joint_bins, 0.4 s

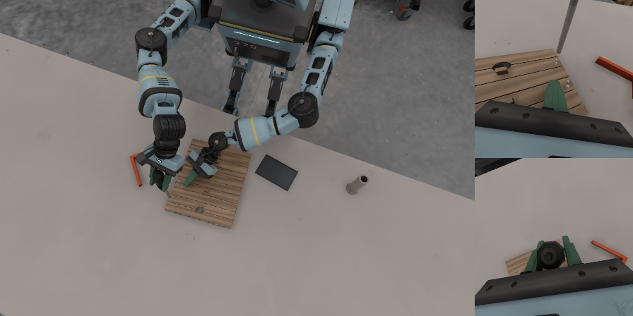R joints 130 12 -98 51 -106 69 -127, 773 -146 966, 54 -10 -84, -18 -98 0, 34. L joints 113 1 -110 66 30 -35 -102, 691 -106 794, 71 -40 -57, -50 -87 0, 0. Torso joints 352. Base. Camera 1010 138 1811, -42 -8 -90, -28 96 5

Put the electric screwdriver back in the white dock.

128 130 128 132 128 128 130 0 128 128 128 128 128 128 128 0 128 128 128 128
